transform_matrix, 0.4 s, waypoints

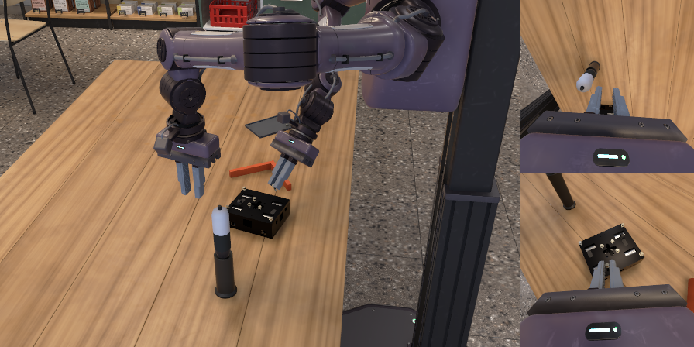R 330 -22 88, 42 54 -73, 79 -61 0, 8. L 448 268 252, 0 0 -100, 96 -28 0, 20. Base. Camera 144 1197 896, 15 -83 -53, -99 -17 -3
right matrix: 0.441 0.793 0.420 0.330 0.578 -0.610 0.543 -0.022 0.687 0.003 -0.727 0.088; gripper: 0.008
left matrix: 0.280 0.960 0.002 0.448 0.960 -0.280 -0.004 0.268 -0.003 0.003 -1.000 0.252; gripper: 0.020
base: 0.000 0.000 0.000

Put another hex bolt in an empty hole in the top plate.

right matrix: 0.441 0.793 0.420 0.337 0.578 -0.609 0.542 -0.013 0.686 0.004 -0.727 0.086; gripper: 0.000
left matrix: 0.280 0.960 0.002 0.448 0.960 -0.280 -0.003 0.268 -0.002 0.002 -1.000 0.253
